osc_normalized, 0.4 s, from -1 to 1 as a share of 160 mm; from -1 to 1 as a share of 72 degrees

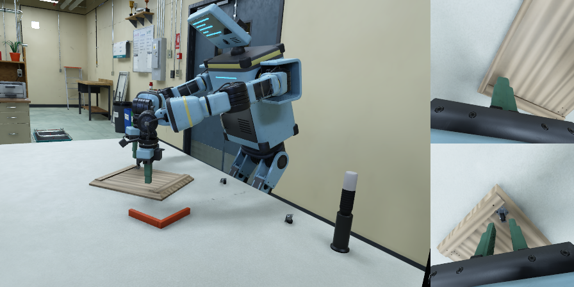R 573 -4 80, 3 -7 -100, -100 -9 -3, 26. L 629 247 56, -3 -3 -100, -63 -78 4, 0. Base. Camera 1025 1247 419, -55 -81 -20, -84 55 6

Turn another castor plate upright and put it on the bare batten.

[0.000, 0.000, 0.000, 0.000, 0.000, 0.000, 0.52, -0.210, 0.030, 0.040, -0.043, -0.048, -0.098, 0.42, 0.000, 0.000, 0.000]
